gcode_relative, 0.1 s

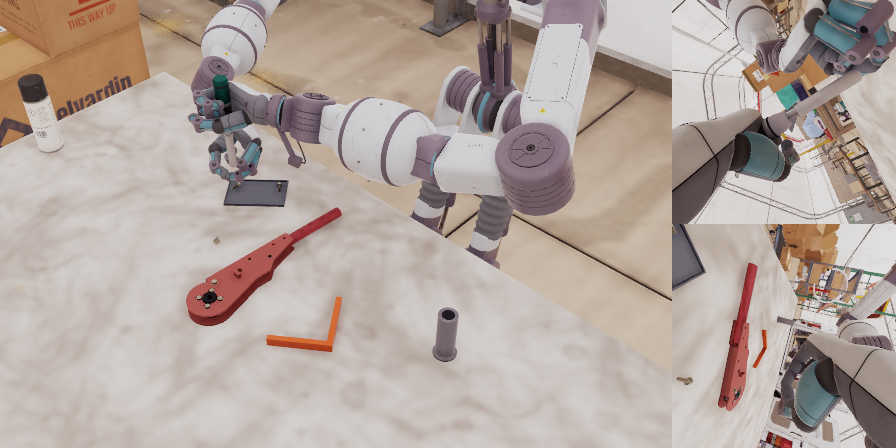R 590 -215 941, 84 38 -39, -42 91 -2, 0, tips 23 51 134, 28 65 135, 9 55 82. L 656 -218 1134, 90 -43 1, 43 90 -8, 0, tips 47 -77 128, 30 -52 80, 7 -50 80. Base. Camera 1337 900 1970, -52 -54 -66, -70 71 -3

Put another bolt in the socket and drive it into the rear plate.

T1 G91 G1 X2.6 Y-1.3 Z-5.8 A-2.0 B3.1 C1.5 S0.3
T1 M100 (thumb) -1.0 -6.0 2.9
T1 M100 (index) -1.0 5.9 3.0
T1 M100 (middle) 0.0 0.0 2.2
T2 G91 G1 X-1.6 Y19.2 Z-7.9 A-0.2 B0.1 C2.4 S0.0
